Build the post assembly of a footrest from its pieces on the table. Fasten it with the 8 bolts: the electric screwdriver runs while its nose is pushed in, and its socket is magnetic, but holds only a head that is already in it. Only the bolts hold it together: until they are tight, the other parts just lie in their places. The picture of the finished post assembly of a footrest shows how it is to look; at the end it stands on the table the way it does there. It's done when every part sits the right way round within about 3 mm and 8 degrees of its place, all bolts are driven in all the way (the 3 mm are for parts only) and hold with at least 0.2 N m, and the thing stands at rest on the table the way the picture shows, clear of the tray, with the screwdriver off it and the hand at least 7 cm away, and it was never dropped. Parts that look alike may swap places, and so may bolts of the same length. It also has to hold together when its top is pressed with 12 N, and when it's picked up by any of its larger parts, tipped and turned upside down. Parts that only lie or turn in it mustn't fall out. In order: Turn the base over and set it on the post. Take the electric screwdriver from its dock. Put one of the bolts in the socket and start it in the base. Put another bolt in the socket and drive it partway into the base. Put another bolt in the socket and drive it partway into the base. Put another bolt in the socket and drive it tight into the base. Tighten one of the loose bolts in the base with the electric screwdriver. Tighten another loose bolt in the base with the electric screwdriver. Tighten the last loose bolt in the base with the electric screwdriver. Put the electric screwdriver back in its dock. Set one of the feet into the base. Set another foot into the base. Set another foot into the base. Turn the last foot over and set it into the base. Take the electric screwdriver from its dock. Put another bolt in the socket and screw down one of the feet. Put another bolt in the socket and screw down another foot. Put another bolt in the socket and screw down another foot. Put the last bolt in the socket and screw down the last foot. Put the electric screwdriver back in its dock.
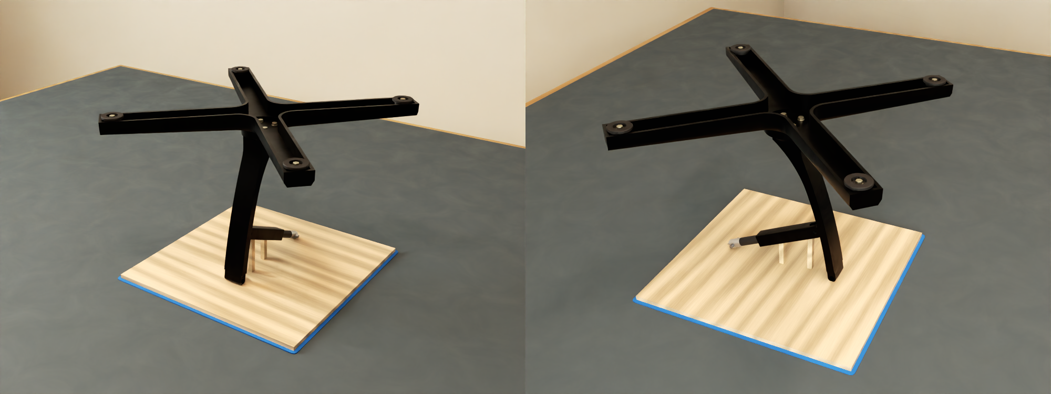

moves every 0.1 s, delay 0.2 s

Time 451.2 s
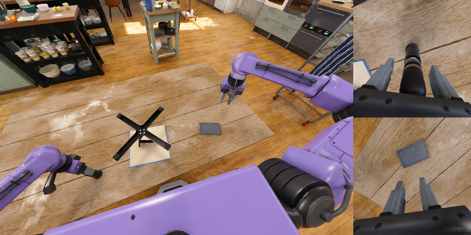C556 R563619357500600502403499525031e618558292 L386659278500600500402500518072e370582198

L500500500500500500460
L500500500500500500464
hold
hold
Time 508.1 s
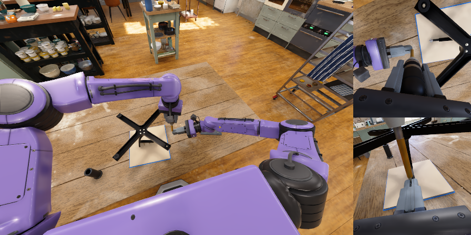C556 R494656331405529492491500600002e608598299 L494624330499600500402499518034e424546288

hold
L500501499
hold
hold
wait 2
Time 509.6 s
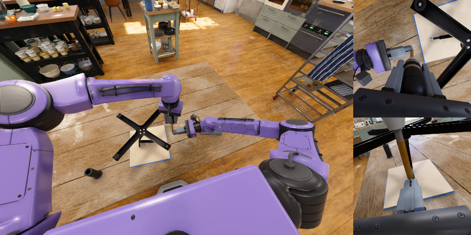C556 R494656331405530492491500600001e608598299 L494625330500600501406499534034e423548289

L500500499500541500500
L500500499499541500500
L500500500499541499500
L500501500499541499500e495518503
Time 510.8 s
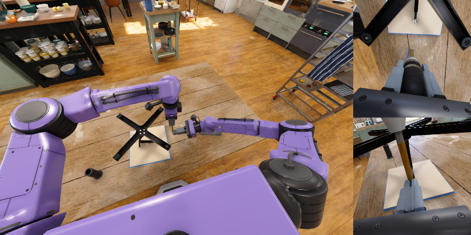C556 R494657331405529492491500600002e608598298 L493625329500600501496499600034e419562291

hold
hold
hold
hold
hold
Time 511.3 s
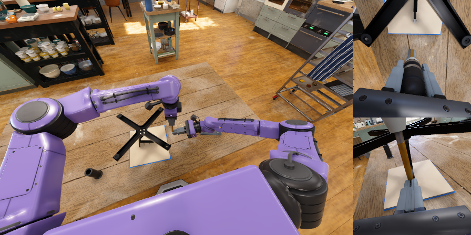C556 R494657331405529492491500600001e608598299 L493625329500600501497499600034e419562291

L500500499
L500501499
hold
R500500500500500500514
R500499500500500500511 L500500500
hold
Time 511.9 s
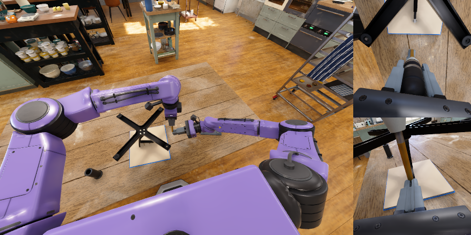C556 R494657331405529492491500600003e608598299 L493626329500600501497499600034e419562291

R500500500
hold
hold
hold
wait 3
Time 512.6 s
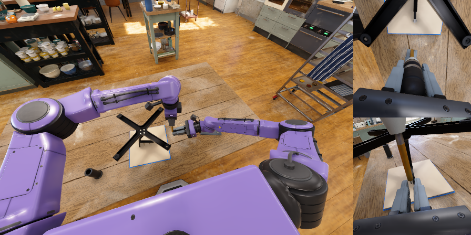C556 R494657331405529492491500600013e608598299 L493626329500600501497499600034e419562291

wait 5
L500494499
L500487499
L500471499e501486497
L501454499
L498442500500499500500
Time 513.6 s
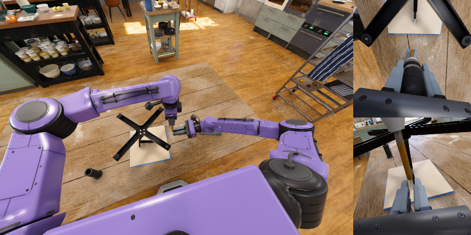C556 R494657331405529492491500600013e608598299 L493624329500600501497499600034e419560290

L493436501500497500500e499467491
L478447504500493500500
L460465509500487500500
L444482512499482500500
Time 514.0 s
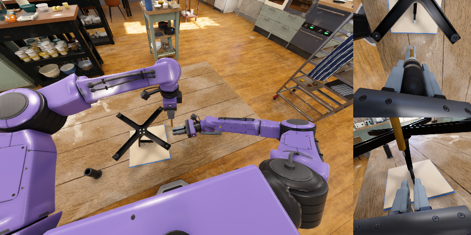C556 R494656331405529492491500600013e608597299 L491603330500600501494499600034e418550288

L435492513499480500500e460496481
L433496513500479500500
L433498513500478500500
L433499513500478501500e466502480
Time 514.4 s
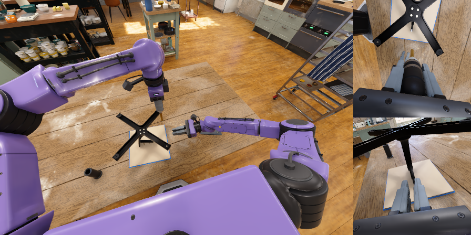C556 R494656331405529492491500600013e609597299 L476599333501600500477500597034e407547282

L433499513500478501500
L431498514500478501500
L430498515500478500500e474503480
L430497515500479500500
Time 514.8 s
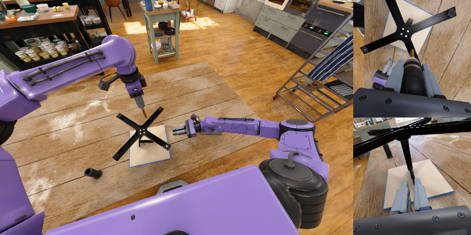C556 R494656331405529492491500600013e608598299 L451600338500600501451500587034e396548275

L431498514500479500500
L437500513500480500500e484506487
L446502511500483500500
L460506508500487501500
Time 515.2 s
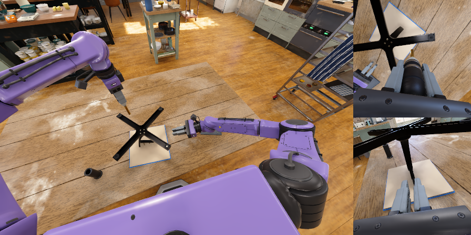C556 R494656331405529492491500600013e608598299 L429599344501600501432500573034e389549270

L475509505500492501500
L488508502
L495505501
hold
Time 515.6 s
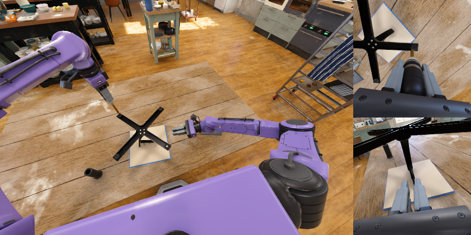C556 R494656331405529492491500600013e609598299 L419602346500600500424500565034e387551268

hold
hold
hold
hold
hold
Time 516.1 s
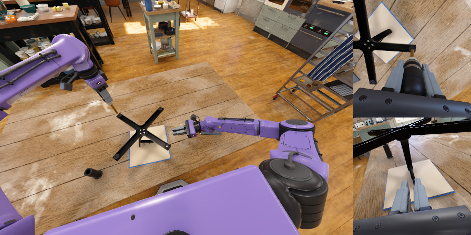C556 R494656331405529492491500600013e608598299 L418603346500600500424500565034e387552268

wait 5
L501500500
L501503500
L501506500
L501507500
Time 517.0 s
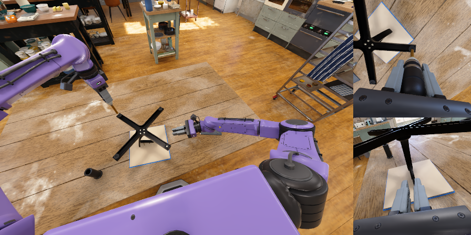C556 R494656331405529492491500600013e608598299 L419603346500600500424500565034e387552268

L500507500
L500505500
L500503500
hold
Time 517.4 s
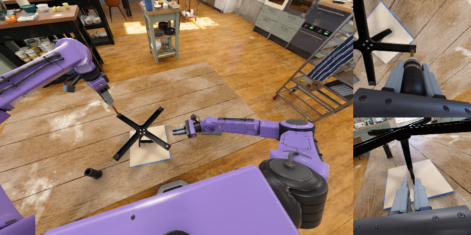C556 R494656331405529492491500600013e608598299 L419606346500600500424500565034e387553268

hold
hold
hold
hold
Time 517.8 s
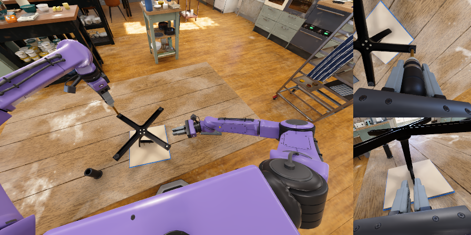C556 R494656331405529492491500600013e608598299 L419606346500600500424500565034e387553269

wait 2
L500500500
hold
L501501500
L501502500
L501503499
L501504499
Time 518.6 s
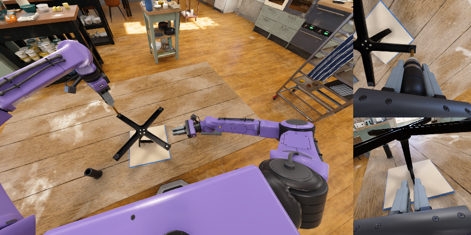C556 R494656331405529492491500600013e608598299 L419607346500600500424500565034e387553269

L500504499
L500504500
L500503500
L500503500
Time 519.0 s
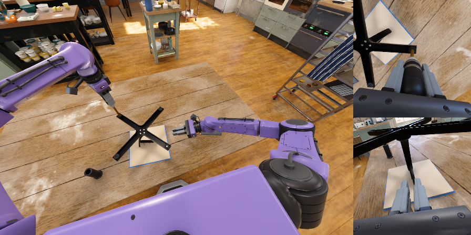C556 R494656331405529492491500600013e608598299 L419608346500600500424500565034e386554269

L500504500
L500505500
L500506500
hold
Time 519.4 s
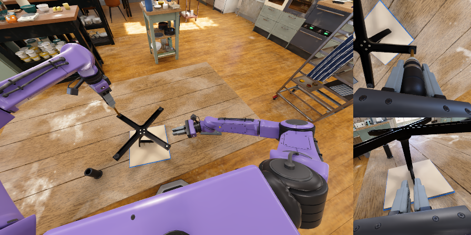C556 R494656331405529492491500600013e608598299 L419609347500600501424499565034e386554269

L500499501
hold
hold
hold
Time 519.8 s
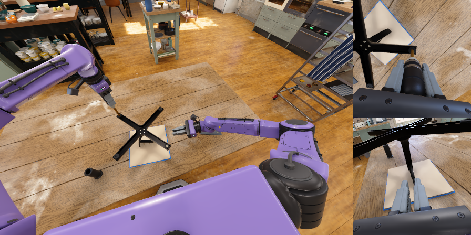C556 R494656331405529492491500600013e608598299 L419609347500600500424500565034e387554269

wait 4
L500502500
L500503500
L500505500
hold
L500505500
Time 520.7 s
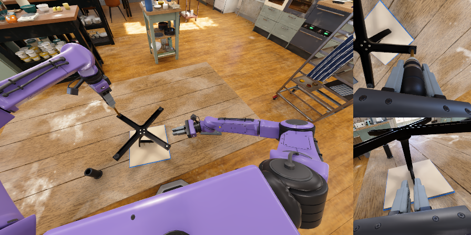C556 R494656331405529492491500600013e608598299 L419609347500600500424499565034e386554269

L499504500
hold
hold
L500503500
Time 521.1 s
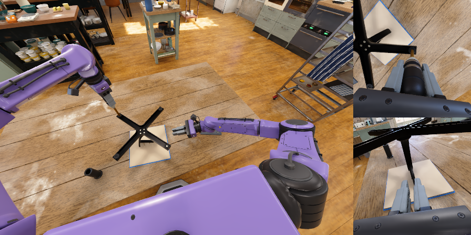C556 R494656331405529492491500600013e608598299 L419609347500600501424499565034e386554269

L501503500
L501503501
L500503501
hold
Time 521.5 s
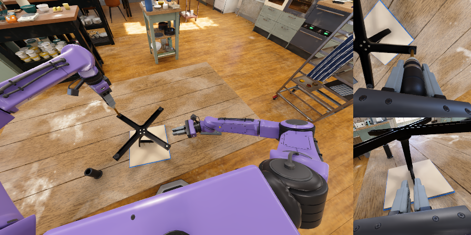C556 R494656331405529492491500600013e608598299 L419609347499600501424499565034e386554269

L499503501
hold
L499502500
hold
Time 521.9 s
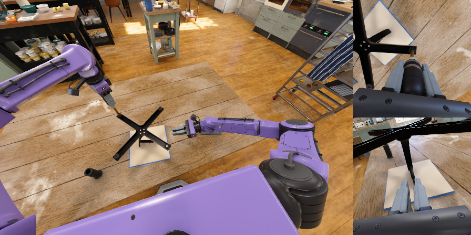C556 R494656331405529492491500600013e608598299 L419609347500600500424499565034e386554269

hold
L500503500
hold
hold
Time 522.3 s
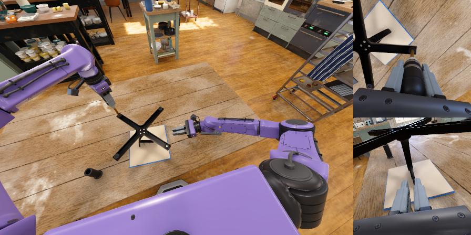C556 R494656331405529492491500600013e608598299 L419609347500600500424500565034e386554269

hold
hold
hold
hold
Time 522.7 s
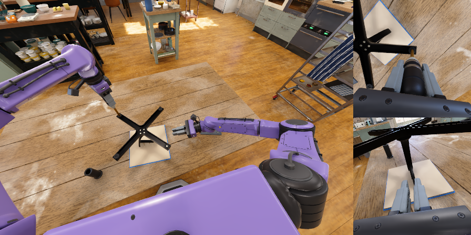C556 R494656331405529492491500600013e608598299 L419609347500600501424499565034e386554269

hold
hold
hold
hold
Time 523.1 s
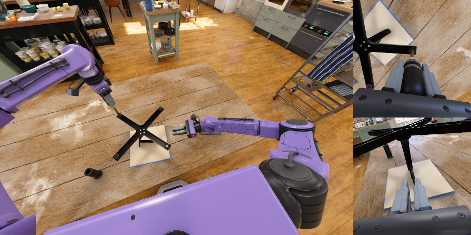C556 R494656331405529492491500600013e608598299 L419610347500600501424499565034e386554269

hold
hold
hold
hold
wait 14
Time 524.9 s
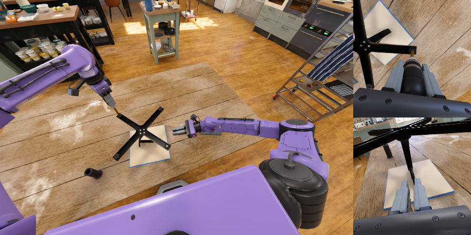C556 R494656331405529492491500600013e608598299 L419610347500600501424499565034e386554269

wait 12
R509498501501500500500
R520496502503499499500 L500504500
R524498504509497497500 L500505500
R522503505515495495500 L500506500
R515507505519493493500
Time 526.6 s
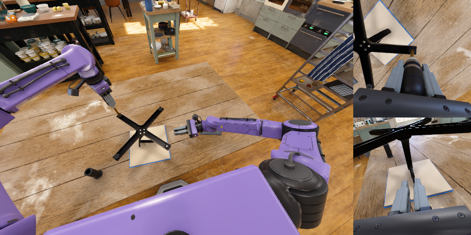C556 R500656332405531492490494599013e611595297 L419610347499600501424499565034e386554269

R511510505521492493500 L500505501
R509511505522492492500
R509511505523491492500
R509511505522490492500
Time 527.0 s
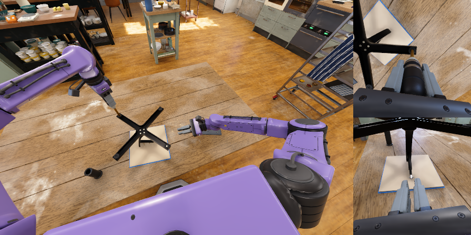C556 R503658333408539492482476595013e612593297 L419610347499600501424499565034e386554269

R509511504522489492500
R510511505521489492500
R510511505521489492503
R511510505521488492500
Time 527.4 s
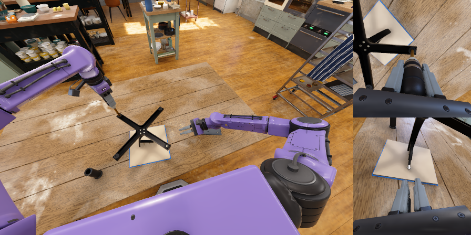C556 R506661334413549493468455584013e612591298 L419610347499600501424499565034e386554269

R511510506521488492496e501497500
R512510506520487491500
R512510505520486491500
R512509505519486491500
